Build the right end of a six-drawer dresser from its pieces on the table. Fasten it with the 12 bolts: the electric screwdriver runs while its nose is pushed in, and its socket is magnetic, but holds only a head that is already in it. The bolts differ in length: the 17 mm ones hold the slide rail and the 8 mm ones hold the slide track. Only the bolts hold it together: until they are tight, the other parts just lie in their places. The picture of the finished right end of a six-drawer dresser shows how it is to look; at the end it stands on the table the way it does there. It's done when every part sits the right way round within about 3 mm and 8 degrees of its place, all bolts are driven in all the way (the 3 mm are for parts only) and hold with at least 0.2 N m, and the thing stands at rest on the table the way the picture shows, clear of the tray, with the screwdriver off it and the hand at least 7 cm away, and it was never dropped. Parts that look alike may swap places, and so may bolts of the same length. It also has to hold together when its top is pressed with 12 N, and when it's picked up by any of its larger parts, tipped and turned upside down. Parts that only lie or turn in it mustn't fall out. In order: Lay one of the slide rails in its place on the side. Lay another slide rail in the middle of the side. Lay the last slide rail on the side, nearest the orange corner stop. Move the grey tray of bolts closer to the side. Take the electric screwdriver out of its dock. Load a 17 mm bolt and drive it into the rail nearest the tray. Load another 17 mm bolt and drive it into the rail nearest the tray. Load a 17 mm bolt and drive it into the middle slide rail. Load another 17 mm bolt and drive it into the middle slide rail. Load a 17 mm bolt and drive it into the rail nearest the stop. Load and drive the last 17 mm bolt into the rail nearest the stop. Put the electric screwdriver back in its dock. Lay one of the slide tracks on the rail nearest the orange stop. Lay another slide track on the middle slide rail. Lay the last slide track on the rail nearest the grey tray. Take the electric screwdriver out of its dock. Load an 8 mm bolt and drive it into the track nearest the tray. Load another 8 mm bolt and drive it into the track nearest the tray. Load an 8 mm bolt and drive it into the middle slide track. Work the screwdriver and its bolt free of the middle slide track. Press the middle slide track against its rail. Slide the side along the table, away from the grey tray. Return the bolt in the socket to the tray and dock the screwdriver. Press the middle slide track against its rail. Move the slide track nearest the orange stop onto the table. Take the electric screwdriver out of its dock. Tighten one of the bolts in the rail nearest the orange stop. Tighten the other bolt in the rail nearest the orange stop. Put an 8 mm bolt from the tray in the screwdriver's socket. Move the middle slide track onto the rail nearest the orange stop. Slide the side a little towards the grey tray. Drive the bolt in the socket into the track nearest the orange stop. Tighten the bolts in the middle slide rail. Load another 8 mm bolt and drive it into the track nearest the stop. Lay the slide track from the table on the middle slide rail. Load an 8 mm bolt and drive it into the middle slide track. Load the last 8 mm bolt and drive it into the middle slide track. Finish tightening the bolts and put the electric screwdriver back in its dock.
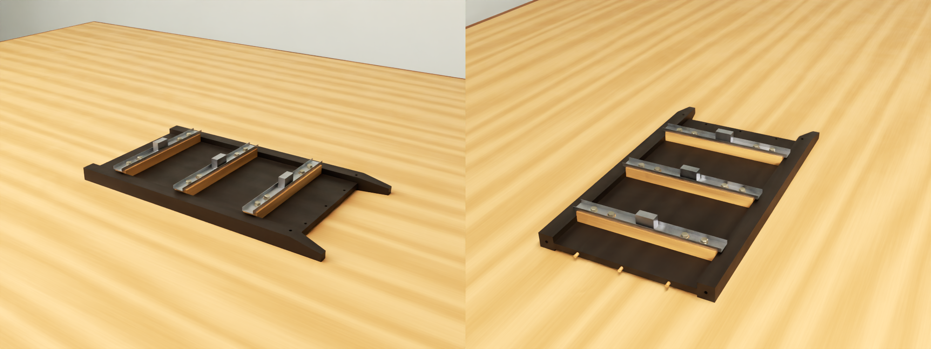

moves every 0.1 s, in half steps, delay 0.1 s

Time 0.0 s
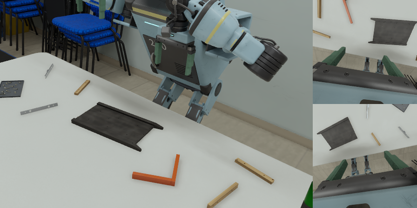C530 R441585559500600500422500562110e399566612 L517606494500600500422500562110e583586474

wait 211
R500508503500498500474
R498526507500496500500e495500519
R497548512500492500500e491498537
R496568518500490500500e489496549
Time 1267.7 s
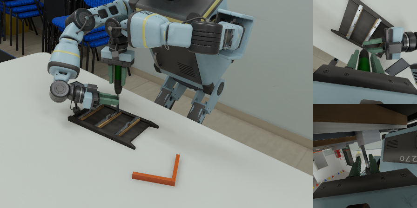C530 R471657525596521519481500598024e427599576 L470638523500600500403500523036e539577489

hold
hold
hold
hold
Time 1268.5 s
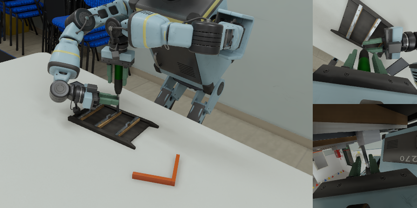C530 R471657525596521519481500598024e427599576 L470638523500600500403500523046e539577489

hold
hold
hold
hold
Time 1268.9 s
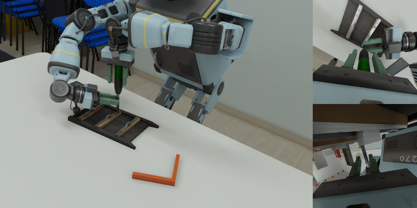C530 R471657525596521519481500598024e427599576 L470638523500600500403500523046e539577489

hold
hold
hold
hold
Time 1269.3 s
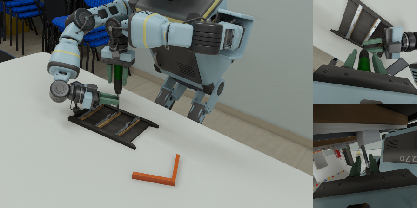C530 R471657525596521519481500598024e427599576 L470638523500600500403500523046e539577489

hold
hold
hold
hold
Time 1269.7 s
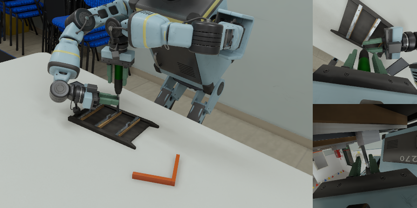C530 R471657525596521519481500598024e427599576 L470638523500600500403500523046e539577489

hold
hold
hold
hold
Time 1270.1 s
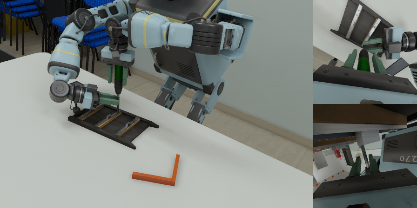C530 R471657525596521519481500598024e427599576 L470638523500600500403500523046e539577489

hold
hold
hold
hold
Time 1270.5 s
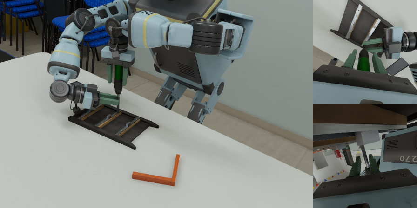C530 R471657525596521519481500598024e427599576 L470638523500600500403500523046e539577489

hold
hold
hold
hold
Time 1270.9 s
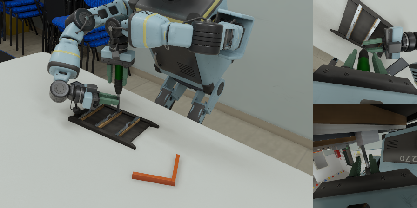C530 R471657525596521519481500598024e427599576 L470638523500600500403500523046e539577489

hold
hold
hold
hold
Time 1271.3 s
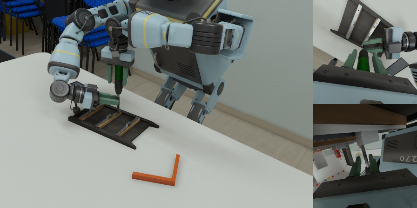C530 R471657525596521519481500598024e427599576 L470638523500600500403500523046e539577489

hold
hold
hold
hold
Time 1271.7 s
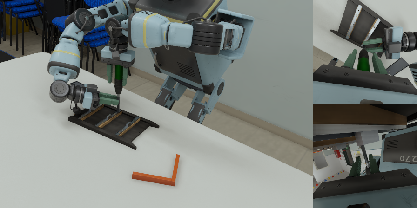C530 R471657525596521519481500598024e427599576 L470638523500600500403500523046e539577489

hold
hold
hold
hold
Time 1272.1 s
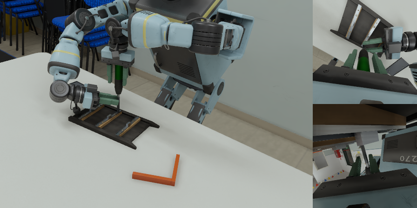C530 R471657525596521519481500598024e427599576 L470638523500600500403500523046e539577489

hold
hold
hold
hold
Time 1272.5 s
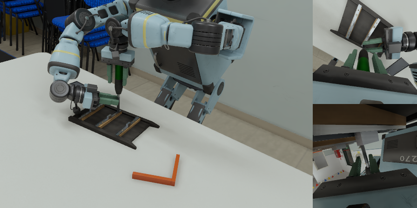C530 R471657525596521519481500598024e427599576 L470638523500600500403500523046e539577489

hold
hold
hold
hold
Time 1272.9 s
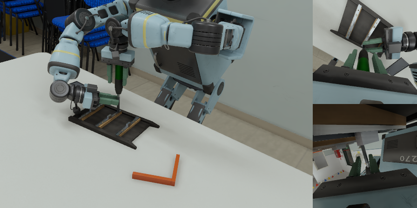C530 R471657525596521519481500598024e427599576 L470638523500600500403500523046e539577489

hold
hold
hold
hold
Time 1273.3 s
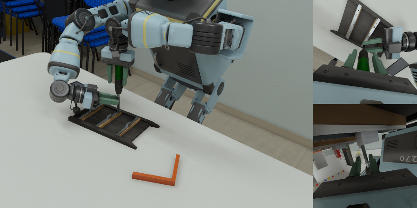C530 R471657525596521519481500598024e427599576 L470638523500600500403500523046e539577489

hold
hold
hold
hold
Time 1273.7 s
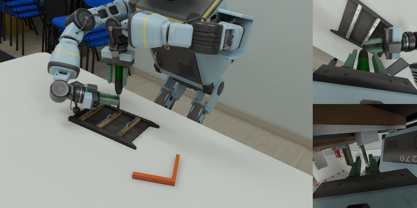C530 R471657525596521519481500598024e427599576 L470638523500600500403500523046e539577489

hold
hold
hold
hold
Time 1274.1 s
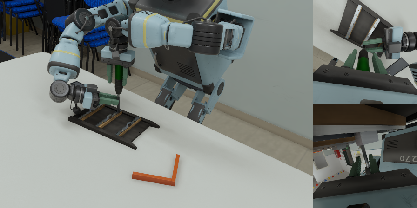C530 R471657525596521519481500598024e427599576 L470638523500600500403500523046e539577489

hold
hold
hold
hold
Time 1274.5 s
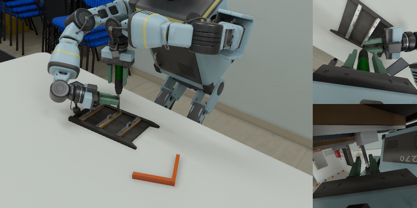C530 R471657525596521519481500598024e427599576 L470638523500600500403500523046e539577489

hold
hold
hold
hold
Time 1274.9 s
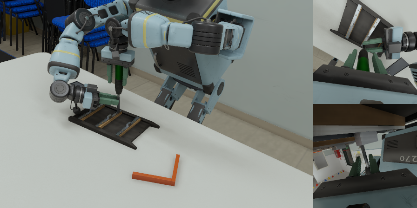C530 R471657525596521519481500598024e427599576 L470638523500600500403500523046e539577489

hold
hold
hold
hold
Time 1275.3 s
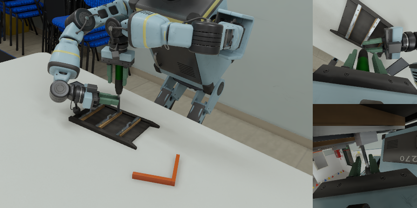C530 R471657525596521519481500598024e427599576 L470638523500600500403500523046e539577489

hold
hold
hold
hold
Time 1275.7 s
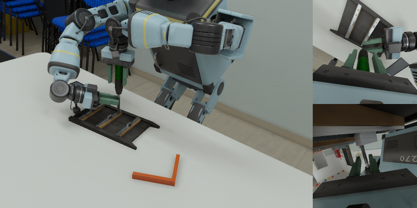C530 R471657525596521519481500598024e427599576 L470638523500600500403500523046e539577489

hold
hold
hold
hold
